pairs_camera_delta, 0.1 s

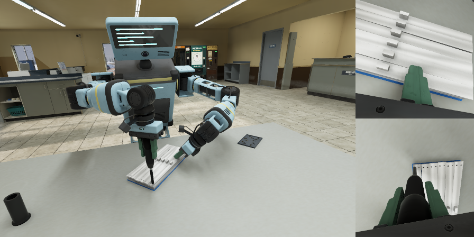R -103 127 623, 6 94 32, -93 -6 36, 34. L -3 177 821, -61 59 52, 43 -31 85, 0. Base. Camera 474, -4 -95 -32

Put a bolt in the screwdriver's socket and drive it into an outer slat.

R: position x=+0 y=+5 z=+2 rotation rx=+0.0 ry=-0.1 rz=+0.3 grip=-34 | L: position x=+0 y=+1 z=+0 rotation rx=+0.1 ry=+0.1 rz=-0.1
